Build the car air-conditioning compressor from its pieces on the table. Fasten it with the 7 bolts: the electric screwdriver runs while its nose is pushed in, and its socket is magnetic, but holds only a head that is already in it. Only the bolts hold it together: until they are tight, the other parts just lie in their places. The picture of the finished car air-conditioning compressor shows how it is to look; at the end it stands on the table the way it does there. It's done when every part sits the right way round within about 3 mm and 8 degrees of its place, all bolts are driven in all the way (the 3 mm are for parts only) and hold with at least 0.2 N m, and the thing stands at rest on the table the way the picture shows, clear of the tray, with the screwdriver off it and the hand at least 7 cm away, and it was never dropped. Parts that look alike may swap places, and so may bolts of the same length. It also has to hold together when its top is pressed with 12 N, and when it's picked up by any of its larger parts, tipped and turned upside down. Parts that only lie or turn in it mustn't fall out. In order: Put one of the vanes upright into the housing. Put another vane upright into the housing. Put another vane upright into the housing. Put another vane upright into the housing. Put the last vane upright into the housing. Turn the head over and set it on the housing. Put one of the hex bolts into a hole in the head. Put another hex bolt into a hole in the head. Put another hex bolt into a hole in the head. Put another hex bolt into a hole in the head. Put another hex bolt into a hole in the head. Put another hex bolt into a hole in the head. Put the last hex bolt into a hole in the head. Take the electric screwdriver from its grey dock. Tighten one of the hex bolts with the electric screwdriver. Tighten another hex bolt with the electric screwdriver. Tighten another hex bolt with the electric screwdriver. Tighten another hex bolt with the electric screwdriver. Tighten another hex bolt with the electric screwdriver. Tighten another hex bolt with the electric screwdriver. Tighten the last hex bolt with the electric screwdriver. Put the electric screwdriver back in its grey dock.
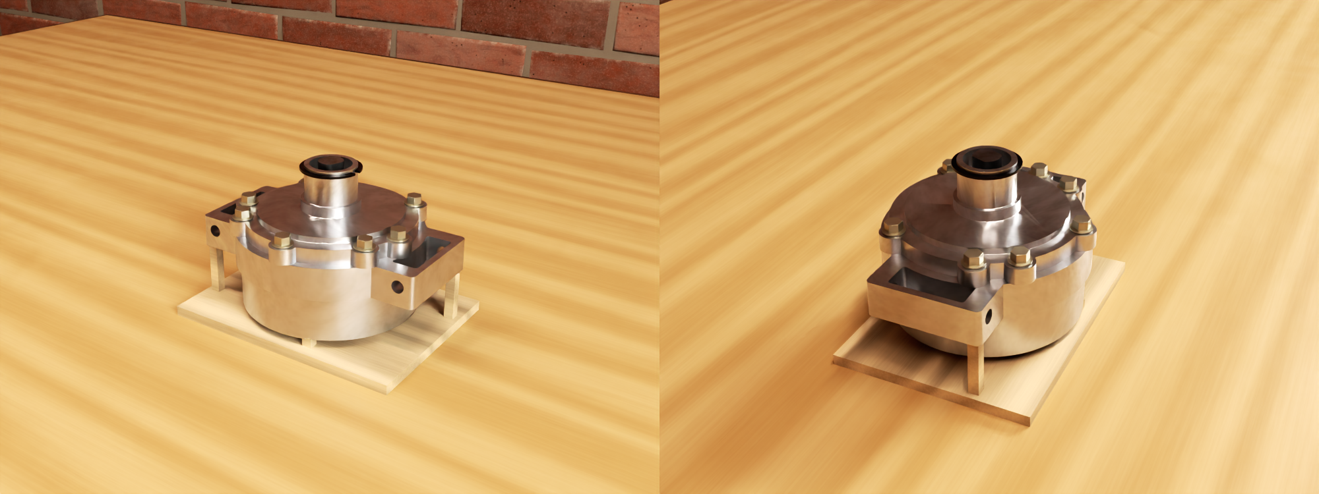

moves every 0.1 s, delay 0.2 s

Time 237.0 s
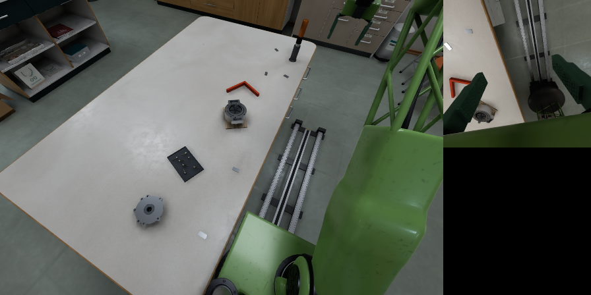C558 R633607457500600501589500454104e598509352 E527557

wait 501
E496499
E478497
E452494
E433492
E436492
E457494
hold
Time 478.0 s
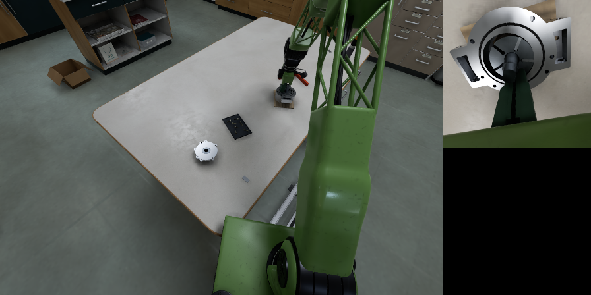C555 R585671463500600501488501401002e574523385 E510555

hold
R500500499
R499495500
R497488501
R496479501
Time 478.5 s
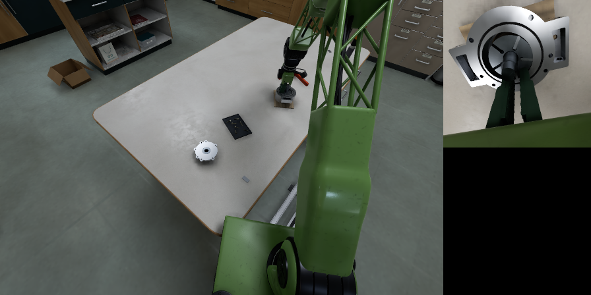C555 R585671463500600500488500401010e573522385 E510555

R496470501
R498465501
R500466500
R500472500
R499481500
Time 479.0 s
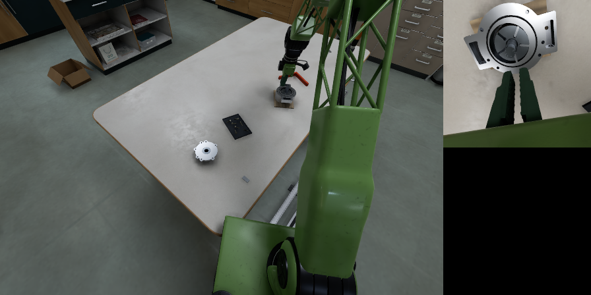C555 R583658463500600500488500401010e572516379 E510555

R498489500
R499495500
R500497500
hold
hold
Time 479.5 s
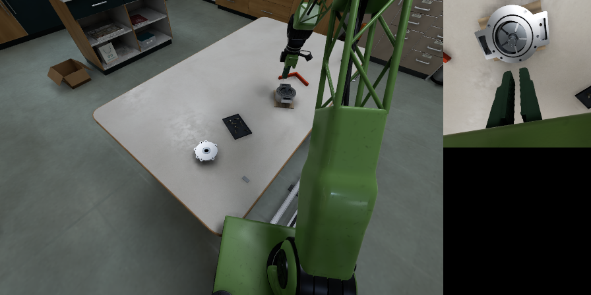C555 R583649463500600500488500401010e571511375 E510555

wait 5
B498501501
B490506505
B477514511
B464521518
R499498499 B456527522
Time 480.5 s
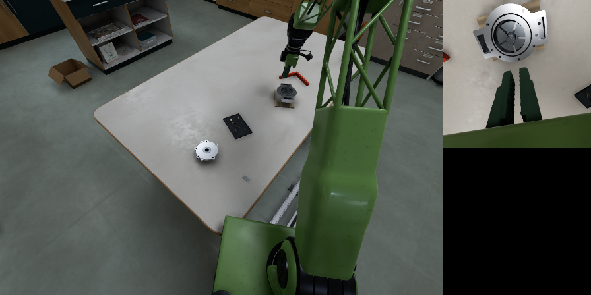C555 R583649463500600500488500401010e570511375 E510555

B452532524
B452533525
B455530523
B463525519
B475519514
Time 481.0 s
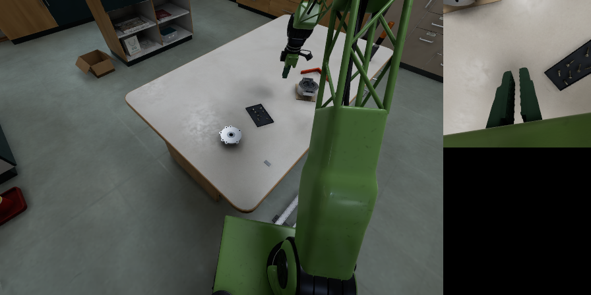C555 R583648463500600500488500401010e571511375 E510555

B488511508
hold
hold
hold
hold
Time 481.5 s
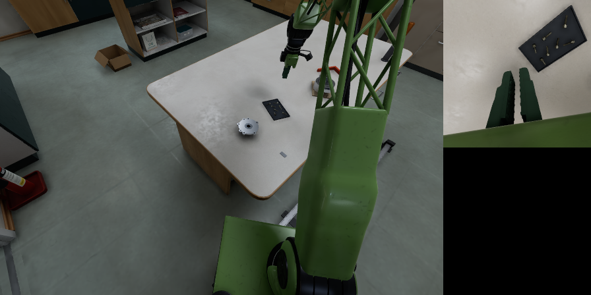C555 R583648463500600500488500401010e571511375 E510555

hold
hold
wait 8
R500500499
R499502496500497501500
R498503491500493503504
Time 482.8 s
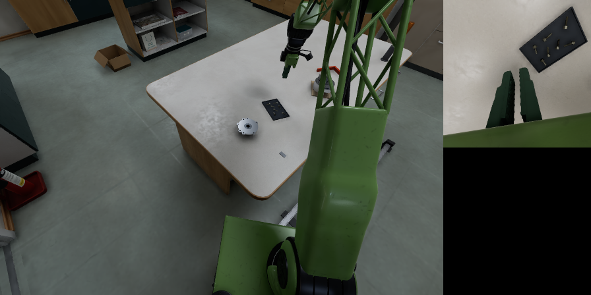C555 R583648463500600500488500401010e571511375 E510555

R497505485500489504500
R495506480500485505500
R494507477500483507500
R494508476499483507500
R495507476499483507500
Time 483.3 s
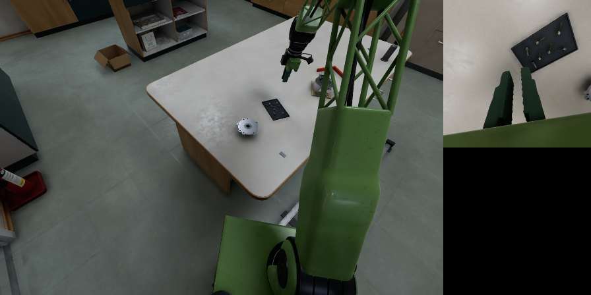C555 R582650457495600500503500400014e572509373 E510555

R494506476498483507500
R495505474498483506504
R494506474497483506500
R493506474497483506500
R495506476497483506500
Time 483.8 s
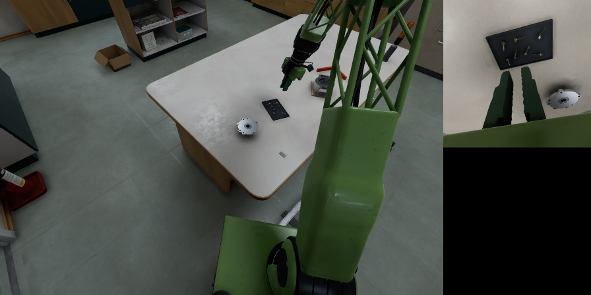C555 R579654444484599494535500406019e575507370 E510555

R495506476496483506500
R497506476495483506500
R496507474495483505500
R496507473495483505505
R496507474495483504500
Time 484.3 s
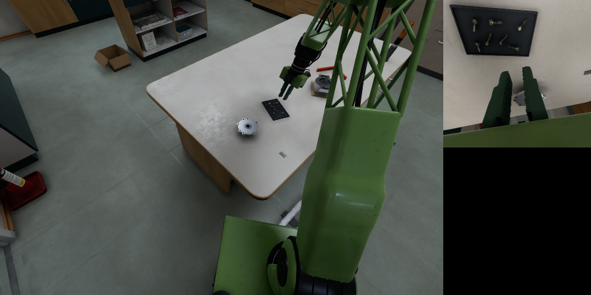C555 R576657431477596482562500422018e577507370 E510555

R498507474495483504504
R498506472494483504500
R498506473494483504500
R498507474494483503500
R498506474493483502500
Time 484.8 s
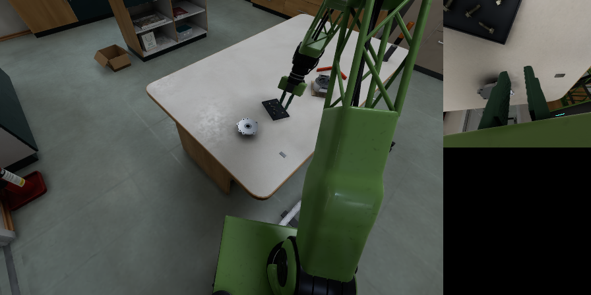C555 R574661416478592466584500445022e576509372 E510555

R498505474493483502505
R499505473493483502504
R500505473494483502500
R499505474494483501500
R499504474493483500500
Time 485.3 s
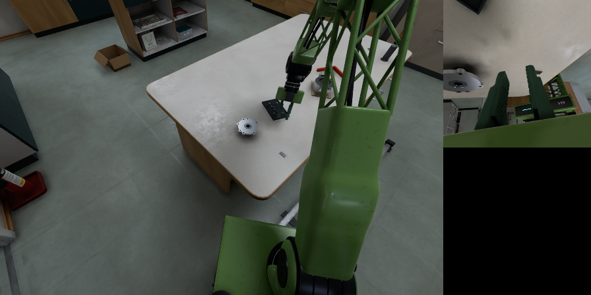C555 R573664402487586450597500475027e573511374 E510555

R499504476493482500500
R500504476493482500500
R501503476493483499504
R502505476493483498500
R501506476493483498500
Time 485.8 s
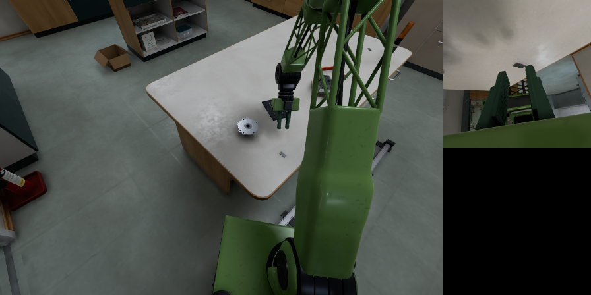C555 R572667388504579439600500507026e566512377 E510555

R500506476493483498500
R500505476494483498500
R500505478494483497500
R501505479494483497504
R500506480494484497500
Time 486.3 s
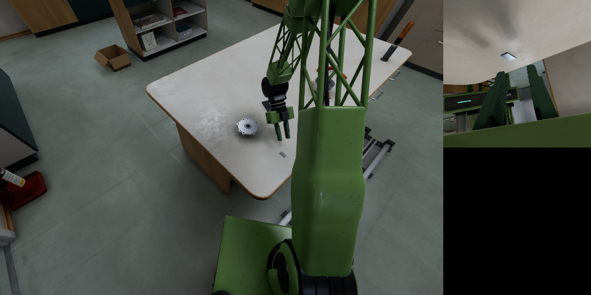C555 R573670375527571435593500538030e556515380 E510555

R500506481495485497500
R499511487497489497500
R500514493499494498500
R501512497
R500507498
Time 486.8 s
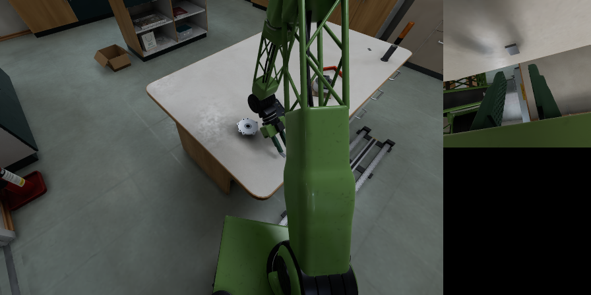C555 R573674364548563439579500562034e544520384 E510555

R500503500
hold
R500500500
hold
hold
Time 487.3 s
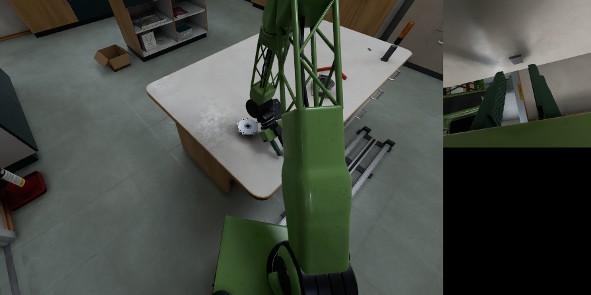C555 R573677363549563440578499563034e543523386 E510555

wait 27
R500500500499500500492
R500502501
R500503503
R500504503
R499504503
R500504502
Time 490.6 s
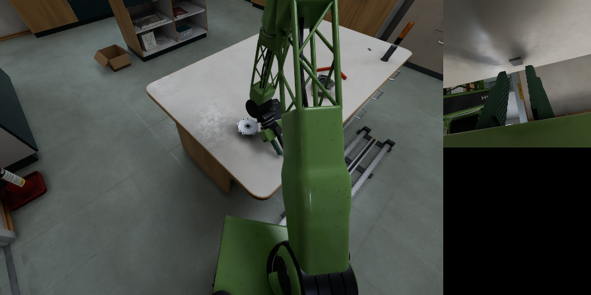C555 R573678364549562439578500563026e543524387 E510555

R500503501
R501503500
R500502500
R500502500
R500503500
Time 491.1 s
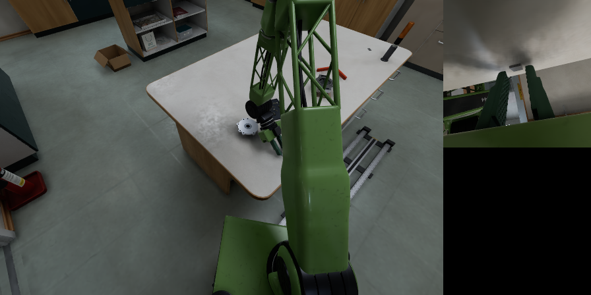C555 R573680365549562439578500563026e543526388 E510555

R500503500
R500502500
R500503500
R500504500
R500500500
hold
